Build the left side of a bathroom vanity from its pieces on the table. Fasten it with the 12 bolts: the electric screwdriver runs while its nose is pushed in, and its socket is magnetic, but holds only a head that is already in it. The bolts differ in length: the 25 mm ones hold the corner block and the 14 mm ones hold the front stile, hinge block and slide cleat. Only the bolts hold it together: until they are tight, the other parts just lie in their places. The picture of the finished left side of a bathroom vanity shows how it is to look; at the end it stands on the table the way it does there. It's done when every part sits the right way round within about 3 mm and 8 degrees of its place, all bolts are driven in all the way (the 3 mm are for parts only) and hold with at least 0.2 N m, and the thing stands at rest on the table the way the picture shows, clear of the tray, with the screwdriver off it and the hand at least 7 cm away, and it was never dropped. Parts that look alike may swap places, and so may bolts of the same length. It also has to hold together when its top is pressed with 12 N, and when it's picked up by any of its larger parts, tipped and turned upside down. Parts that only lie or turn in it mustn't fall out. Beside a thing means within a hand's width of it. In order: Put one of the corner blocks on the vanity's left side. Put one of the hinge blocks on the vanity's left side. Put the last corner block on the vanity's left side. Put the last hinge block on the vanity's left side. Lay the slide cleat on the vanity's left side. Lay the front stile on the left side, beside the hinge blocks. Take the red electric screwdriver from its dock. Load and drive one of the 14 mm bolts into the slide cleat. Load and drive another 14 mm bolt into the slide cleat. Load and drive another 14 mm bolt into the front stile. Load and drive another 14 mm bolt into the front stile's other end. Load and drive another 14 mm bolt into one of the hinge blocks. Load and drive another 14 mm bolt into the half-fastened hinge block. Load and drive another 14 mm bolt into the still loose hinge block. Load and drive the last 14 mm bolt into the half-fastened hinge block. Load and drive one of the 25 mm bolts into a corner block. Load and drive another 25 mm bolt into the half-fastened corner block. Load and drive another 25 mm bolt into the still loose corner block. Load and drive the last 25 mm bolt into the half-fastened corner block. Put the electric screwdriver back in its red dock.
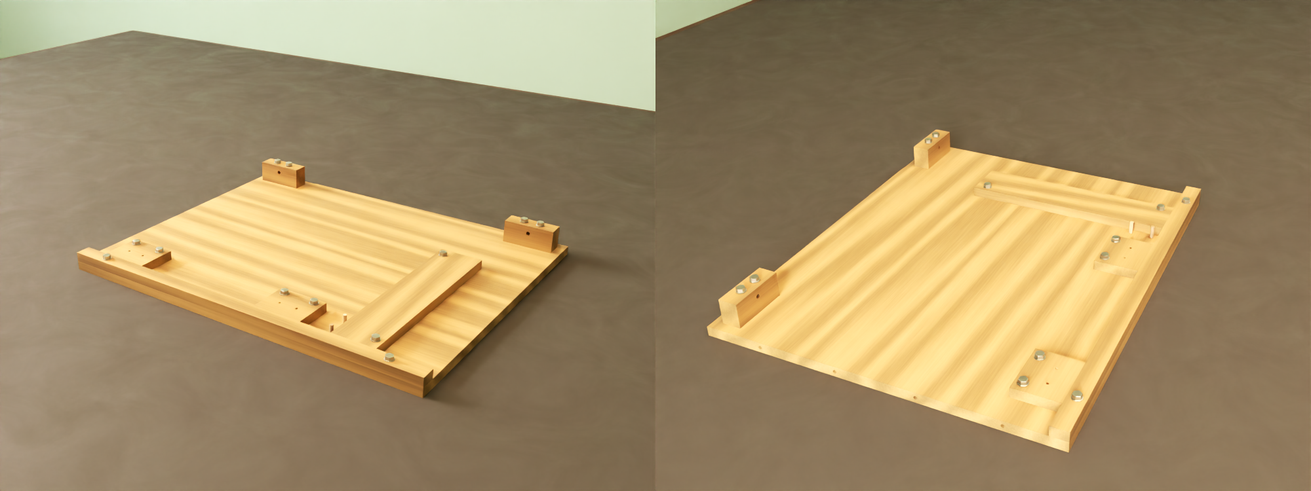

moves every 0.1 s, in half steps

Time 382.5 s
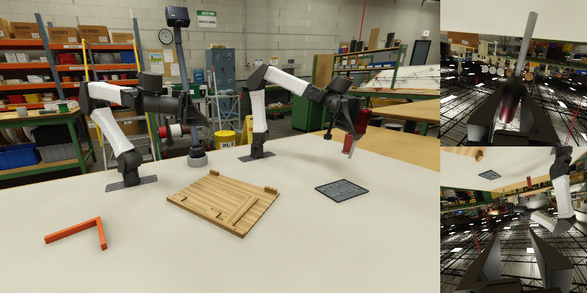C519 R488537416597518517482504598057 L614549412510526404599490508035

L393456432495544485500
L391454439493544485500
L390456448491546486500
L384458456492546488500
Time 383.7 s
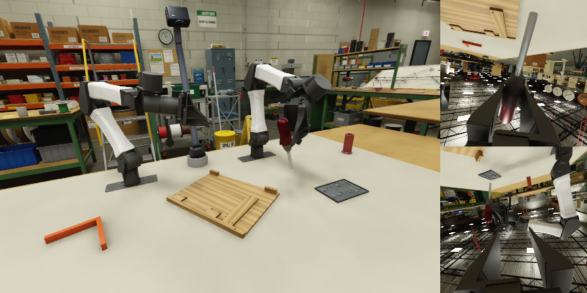C519 R488537416597518517482504598057 L547550397439536430573493432035

L375458523487548500500
L380456532488548502500
L383454541488550502500
L386454551489550504500
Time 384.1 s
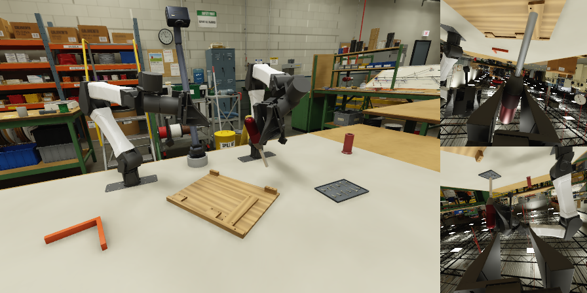C519 R488537416597518517482504598057 L522549404420538454548495412035

L389456558489548506500
L398458561490546508500
L412460559490542508500
L433460546490532508500
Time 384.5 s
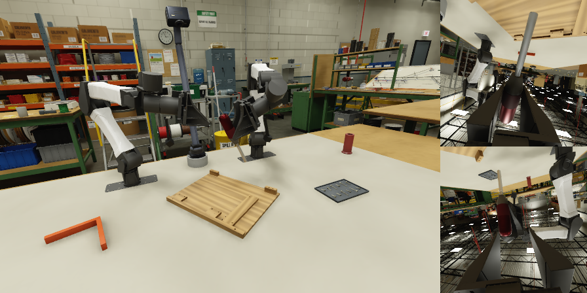C519 R488537416597518517482504598057 L504548416410539478522498403035

L451464531488522508500
L470466516489514510500
hold
hold
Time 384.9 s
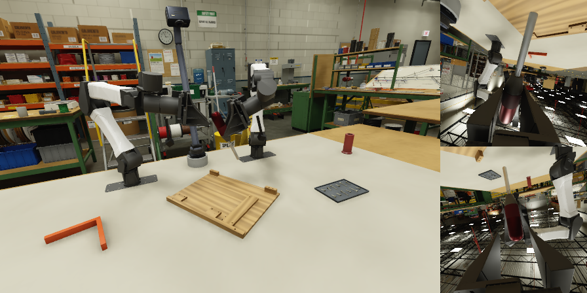C519 R488537416597518517482504598057 L499547420409538485515498401035

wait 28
R508498504
R518496503499500498500
R533498504
R544498504
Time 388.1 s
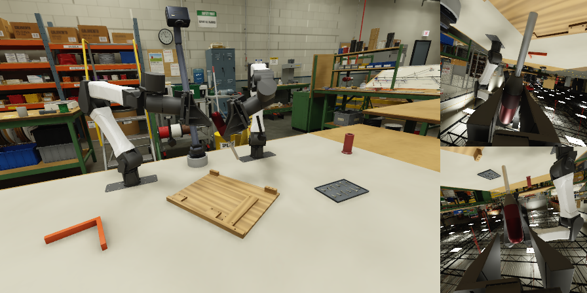C519 R491537417597518517482504598057 L499547420409538485515498401035

R547500508
R542500507497502499500
R532500506
R520498504
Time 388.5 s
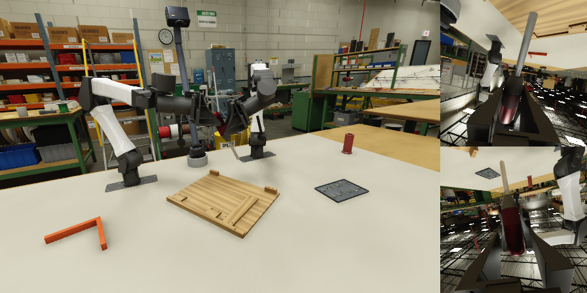C519 R498538418597518517482505598057 L499547420409538485515498401035

R511496501
R506496500
hold
R504494501500500500460
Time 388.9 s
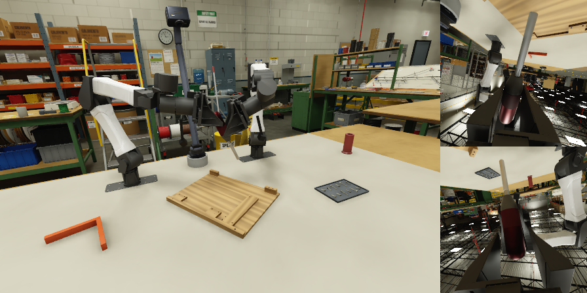C519 R499538418597518517482505598057 L499547420409538485515498401035

R502494499500500500460
R502496499500500500460
R503498501500500500490
R502498499502500499490
R502498499502500499490
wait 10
R503494501499500498500 L490474501490506508500
R504482501497498492500 L492478501494504506500
R506470500496498489500 L494484502495504504500
R509456501494498483500 L497492503497502503500
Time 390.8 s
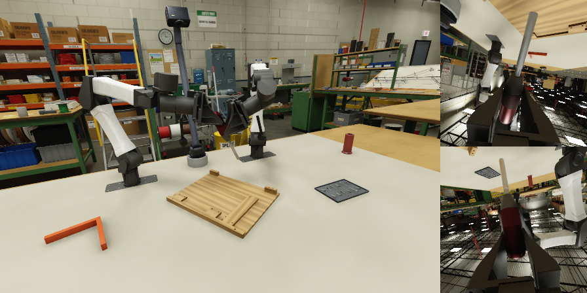C519 R500537418597518517482505598035 L499547420409538485515498401035

R509450497492498482500 L497496503499502503517
R510450499
L497496503
hold
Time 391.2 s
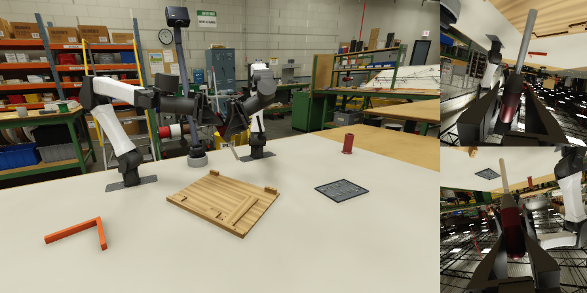C519 R500538418597519517482505598035 L499547420409538485515498401052

hold
hold
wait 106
R510440499491498478500 L505496503500500500500
R510436499 L517494501
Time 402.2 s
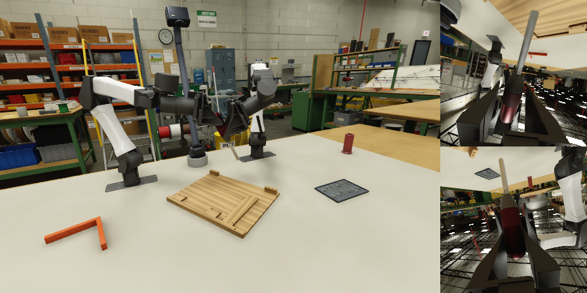C519 R500538418597519517482505598035 L499547420409539485515498401052

R509440497493500479500 L534490499502498499500
R511448494494502483500 L550488492505494496472
R516452486496506487500 L564498483512486492500
R520452478496512493500 L573510471521478487500
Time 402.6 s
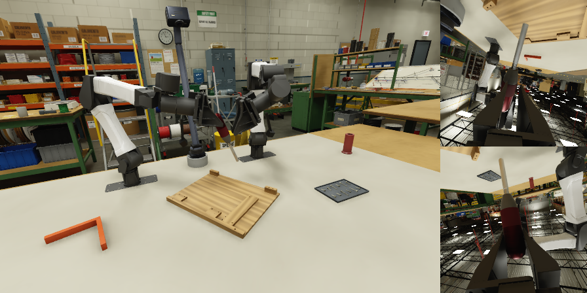C519 R500539417597522514485503599035 L509546418412543482521502402024

R524454465497522499500 L581526458530470482500
R527456449499530504500 L584538449535464478500
R523462437499538511500 L588544447539460477500
R518466435497542516500 L592546448540458476500
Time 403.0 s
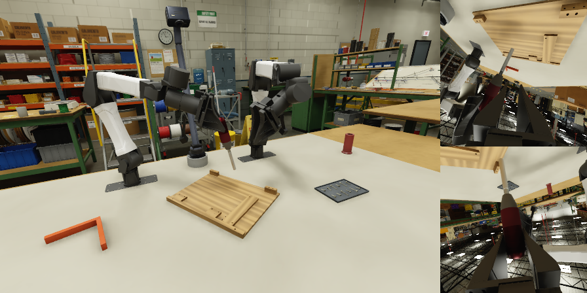C519 R502542408592539495506499600035 L525553409424560474545519413024

R509466438495540516500 L596546453539456477500
R507464445494536513500 L599548461539454477500
R507460458493526504500 L603548468539454477500
R511456471493518498500 L607546473537454477500
